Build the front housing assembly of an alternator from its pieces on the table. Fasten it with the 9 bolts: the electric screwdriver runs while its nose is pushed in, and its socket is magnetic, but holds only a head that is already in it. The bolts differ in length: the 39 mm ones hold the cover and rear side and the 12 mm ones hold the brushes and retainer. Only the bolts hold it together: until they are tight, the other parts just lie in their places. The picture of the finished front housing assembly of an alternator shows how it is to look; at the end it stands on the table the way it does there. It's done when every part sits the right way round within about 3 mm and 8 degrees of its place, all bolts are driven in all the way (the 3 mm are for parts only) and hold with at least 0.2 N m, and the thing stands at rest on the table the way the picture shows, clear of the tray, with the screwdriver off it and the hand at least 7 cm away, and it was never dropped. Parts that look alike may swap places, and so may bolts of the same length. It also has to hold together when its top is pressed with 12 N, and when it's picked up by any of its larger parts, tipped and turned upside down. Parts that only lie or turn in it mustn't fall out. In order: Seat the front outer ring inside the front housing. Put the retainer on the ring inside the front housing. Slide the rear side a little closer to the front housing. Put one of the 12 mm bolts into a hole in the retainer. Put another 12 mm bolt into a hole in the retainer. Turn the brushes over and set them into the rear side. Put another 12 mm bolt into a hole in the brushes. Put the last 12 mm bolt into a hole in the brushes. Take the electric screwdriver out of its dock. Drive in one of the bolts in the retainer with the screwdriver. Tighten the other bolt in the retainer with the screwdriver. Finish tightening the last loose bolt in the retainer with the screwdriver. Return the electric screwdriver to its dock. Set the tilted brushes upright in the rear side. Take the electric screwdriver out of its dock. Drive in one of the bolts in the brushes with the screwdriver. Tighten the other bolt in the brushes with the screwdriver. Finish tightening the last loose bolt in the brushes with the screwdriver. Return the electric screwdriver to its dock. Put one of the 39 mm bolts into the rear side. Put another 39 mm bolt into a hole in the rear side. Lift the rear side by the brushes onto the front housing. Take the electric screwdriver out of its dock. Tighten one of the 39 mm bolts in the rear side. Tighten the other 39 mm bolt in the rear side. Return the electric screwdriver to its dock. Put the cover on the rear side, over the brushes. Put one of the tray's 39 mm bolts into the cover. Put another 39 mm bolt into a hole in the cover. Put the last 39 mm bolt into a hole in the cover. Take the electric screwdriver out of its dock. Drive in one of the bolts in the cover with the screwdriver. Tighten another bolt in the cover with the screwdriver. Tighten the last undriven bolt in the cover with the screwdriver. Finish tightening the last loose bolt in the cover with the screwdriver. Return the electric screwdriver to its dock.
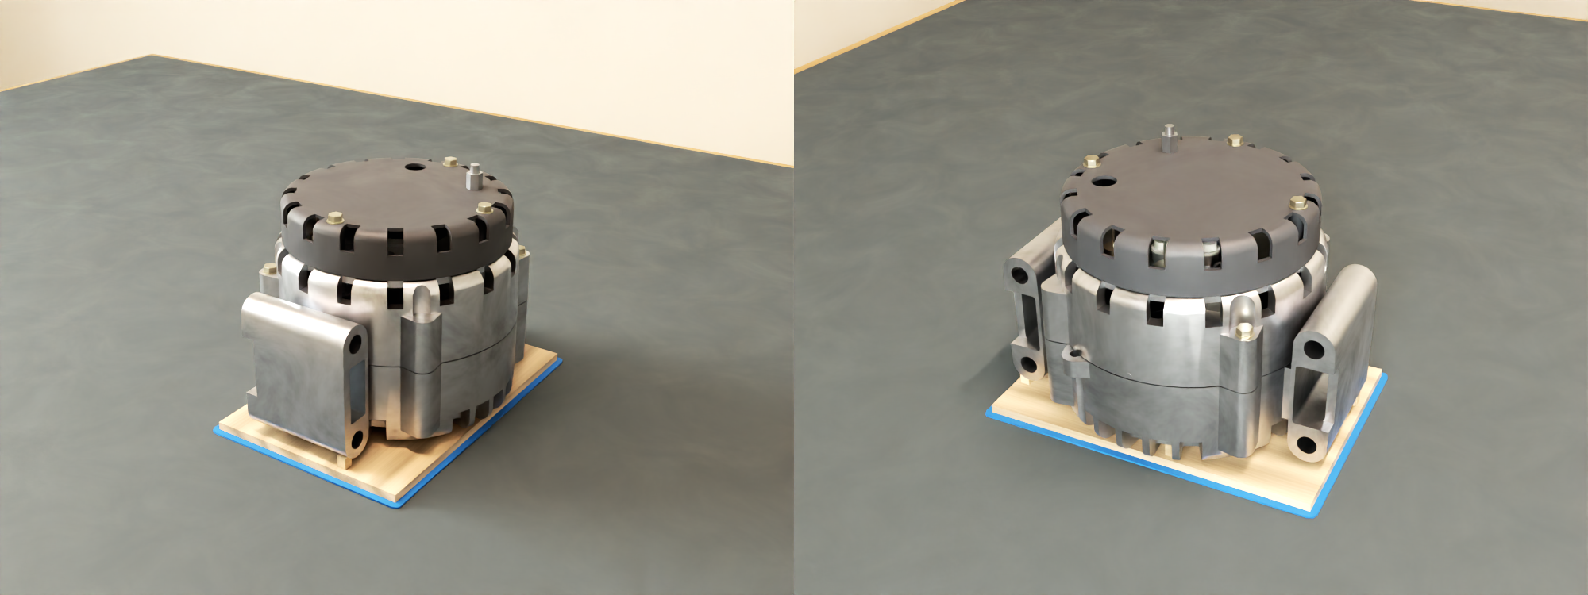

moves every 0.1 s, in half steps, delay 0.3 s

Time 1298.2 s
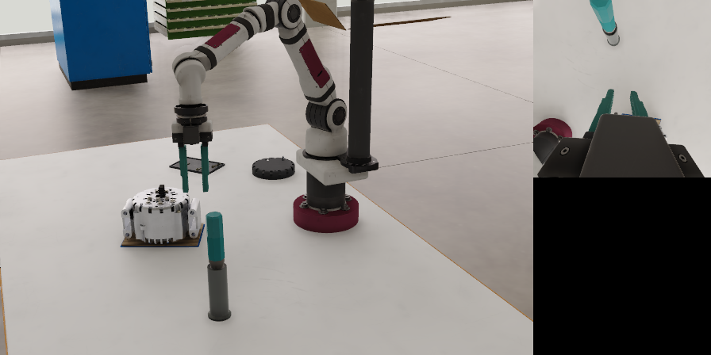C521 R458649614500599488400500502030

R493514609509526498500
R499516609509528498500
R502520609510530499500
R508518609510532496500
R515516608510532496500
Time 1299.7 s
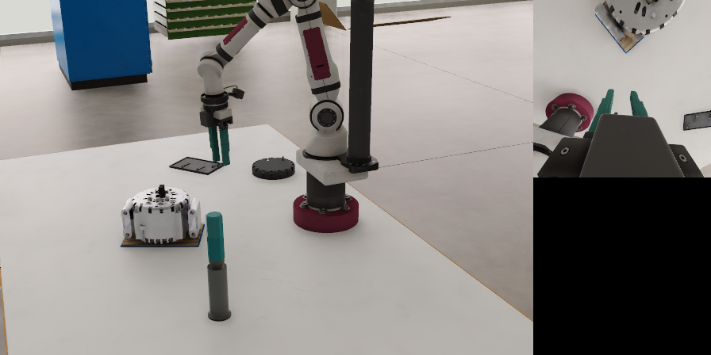C521 R468664697506600503439501579030

R518520591506536492500
R521518592506536492500
R522518593506538492500
R527518592506538492500
R532516592506536492500
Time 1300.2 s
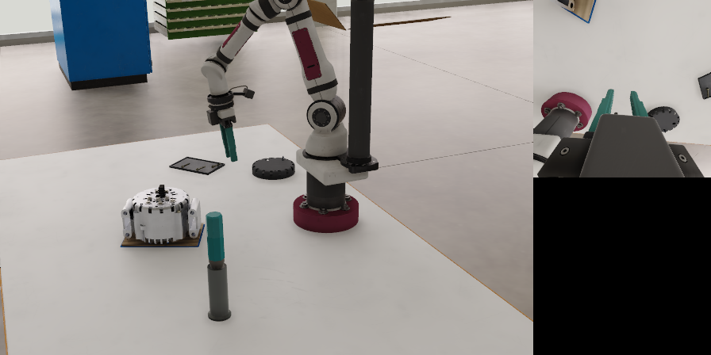C521 R474670721515599503470502595030

R537516594503536492500
R542520594503534492500
R545522594503534492500
R549518596503532492500
R552516596503530492500
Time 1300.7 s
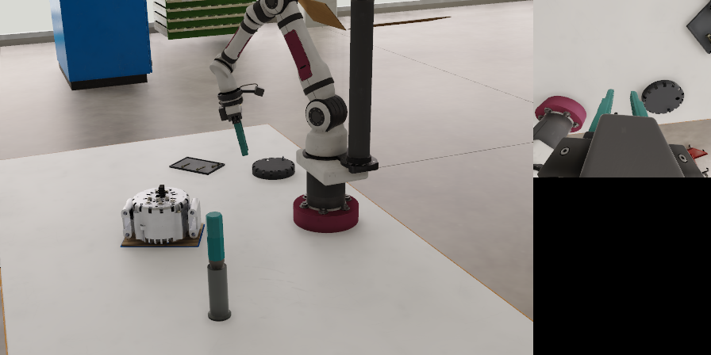C521 R483675746522598497504502600030

R552514596502528493500
R551514592502528493500
R553514582502524493500
R549514569502520496500
R539510551502514496500
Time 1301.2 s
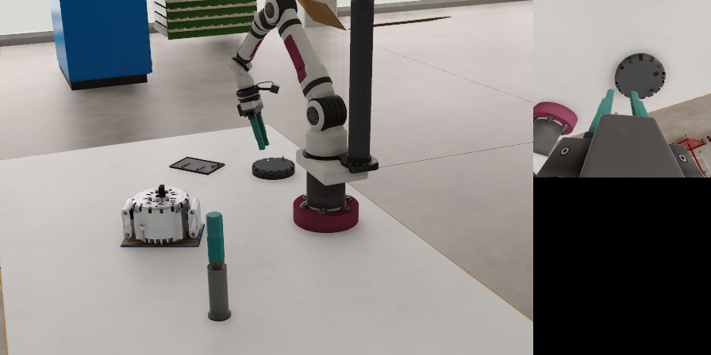C521 R497679771526596489533502595030

R525506531502508496500
R511502515
hold
hold
hold
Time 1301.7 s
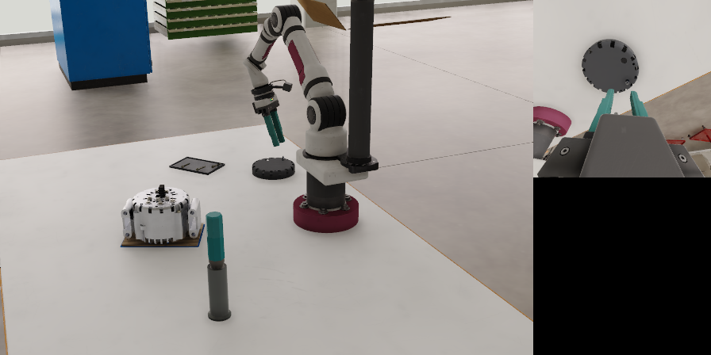C521 R506682782528595486543501590030

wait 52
R501502501500500500490
R504512504
R507526507
R510536505500498500500
R513542502
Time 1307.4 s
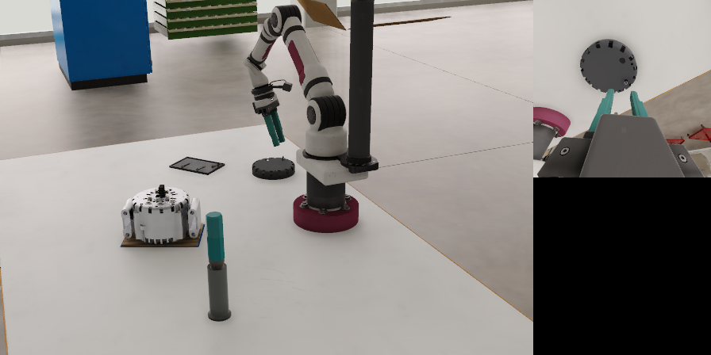C521 R506682783528595487543500590030

R511536498
R507526496
R504520496
R503518497
R501512499
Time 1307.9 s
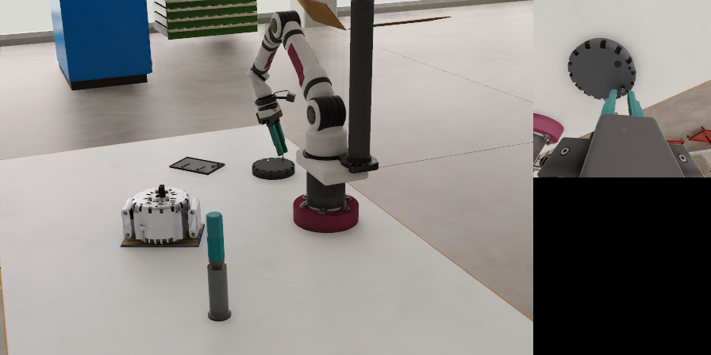C521 R508691783528595486543500591020

hold
hold
R500500500500500500480
hold
hold
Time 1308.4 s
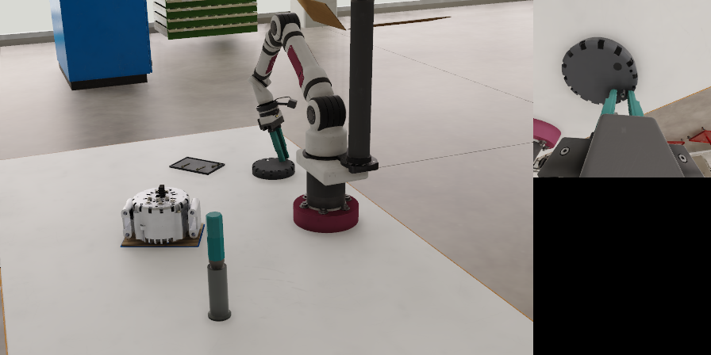C521 R509695783528595487542500591020

hold
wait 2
R500498500
R500486500
R500474500
R501470501
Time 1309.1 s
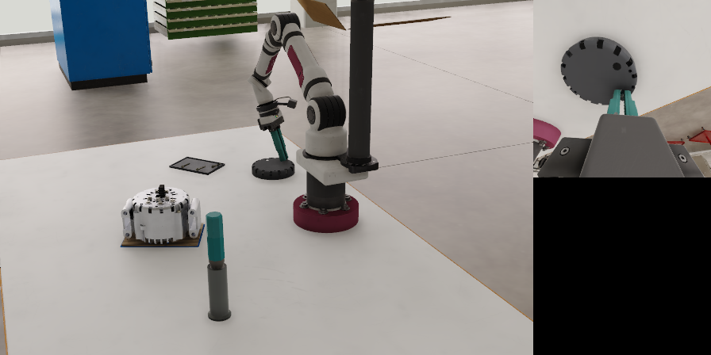C521 R509694783528595487542500591007

R503476500
R501486499
R500494500
hold
R500500500
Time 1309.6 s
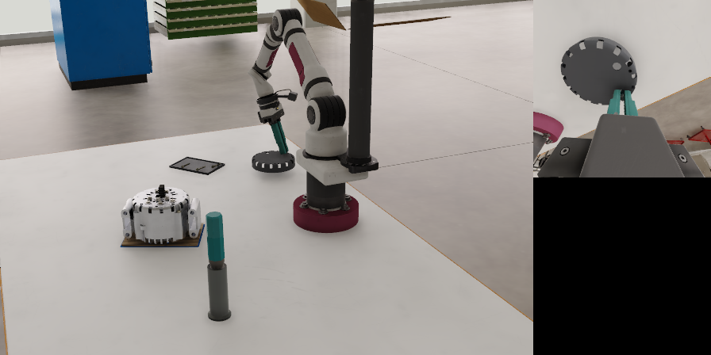C521 R509689783528595487542500591007

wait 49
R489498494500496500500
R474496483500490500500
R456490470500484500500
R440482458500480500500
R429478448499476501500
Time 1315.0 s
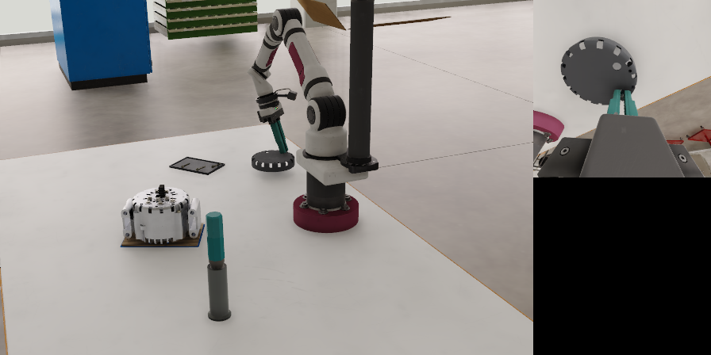C521 R508688782528595488540500591007

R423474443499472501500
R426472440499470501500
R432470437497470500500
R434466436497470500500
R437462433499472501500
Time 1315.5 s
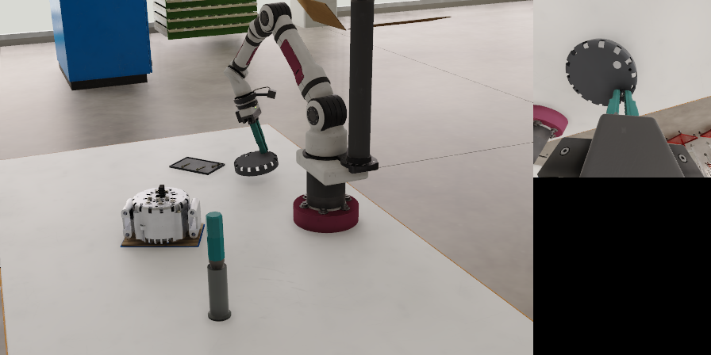C521 R490683769531595495519499598009

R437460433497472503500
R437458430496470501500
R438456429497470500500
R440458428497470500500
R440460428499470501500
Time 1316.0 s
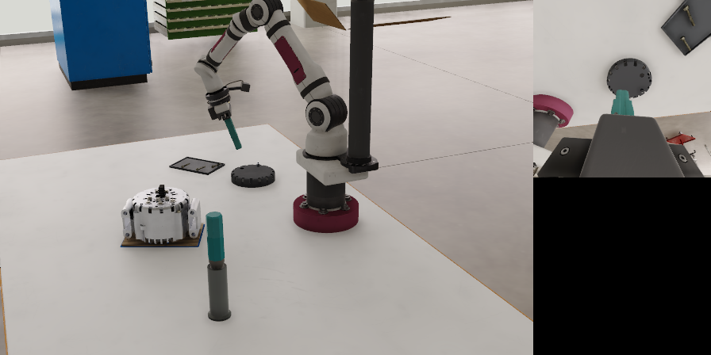C521 R470671750531595505488499599000

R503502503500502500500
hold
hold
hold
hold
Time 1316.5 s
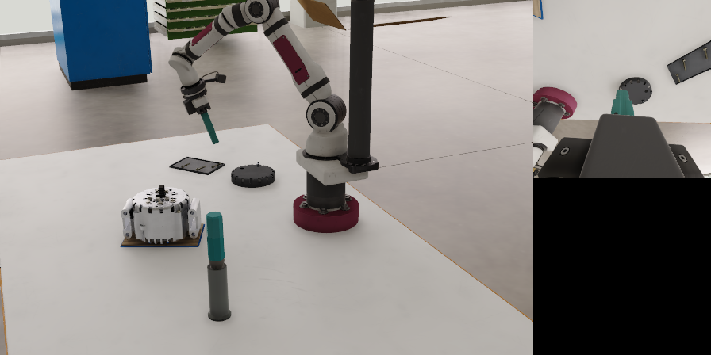C521 R464667742531595509476499597000

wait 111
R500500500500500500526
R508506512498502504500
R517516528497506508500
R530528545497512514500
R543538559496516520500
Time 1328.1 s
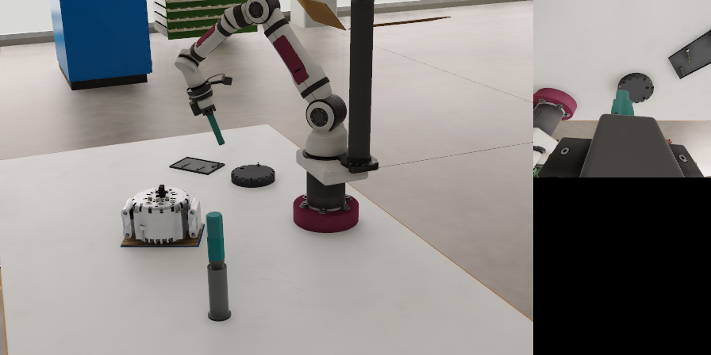C521 R465667743530595507478500597001

R552542566498516521500
R559542568499518523500
R561540564499518523500
R557536556499516520500
R548528543502512514500
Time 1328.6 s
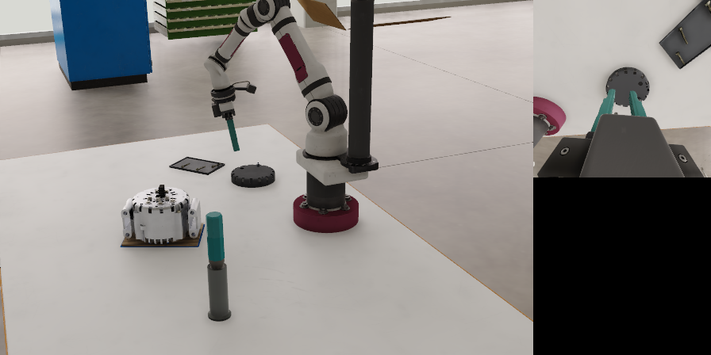C521 R479679760511599500494501600026

R535520530504510510500
R522512518503506506500
hold
hold
hold
